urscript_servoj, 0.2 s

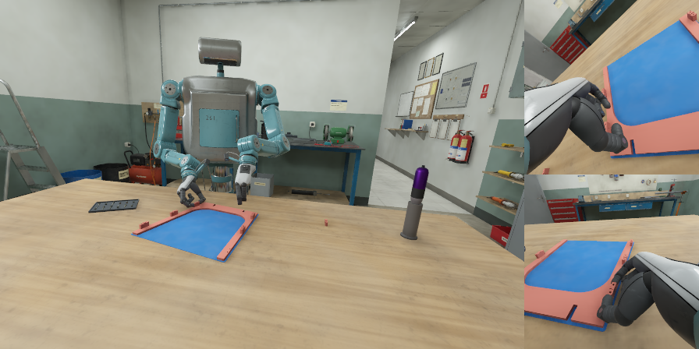R joints 13 11 -40 93 -26 -46 105, 505 -47 9, 41 56 -72, 82 -57 2, 13, tips 18 27 106, 17 66 108, 7 45 63. L joints 39 13 -38 81 10 -68 33, 585 117 53, 1 -2 -100, -100 7 -2, 21, tips 17 -21 106, 17 -72 108, 6 -44 74. Torso joints 319. Base. Camera 1373 117 353, -97 9 -24, 8 100 4
servoj([0.2223, 0.1876, -0.6963, 1.6179, -0.4486, -0.8017, 1.8340]) # right
rq_move(220) # right
set_thumb([0.018, 0.027, 0.106]) # right
set_index([0.017, 0.066, 0.108]) # right
set_middle([0.007, 0.045, 0.063]) # right
servoj([0.6861, 0.2220, -0.6578, 1.4186, 0.1799, -1.1791, 0.5737]) # left
rq_move(198) # left
set_thumb([0.017, -0.021, 0.106]) # left
set_index([0.017, -0.072, 0.108]) # left
set_middle([0.006, -0.044, 0.074]) # left
set_torso([0.319])
set_base([0.000, 0.000, 0.0000])

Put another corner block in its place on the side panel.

servoj([0.2233, 0.1964, -0.6984, 1.6217, -0.4369, -0.7963, 1.8281]) # right
rq_move(218) # right
set_thumb([0.018, 0.026, 0.106]) # right
set_index([0.017, 0.067, 0.108]) # right
set_thumb([0.017, -0.022, 0.106]) # left
set_index([0.016, -0.072, 0.108]) # left
set_base([0.000, 0.000, -0.0001])
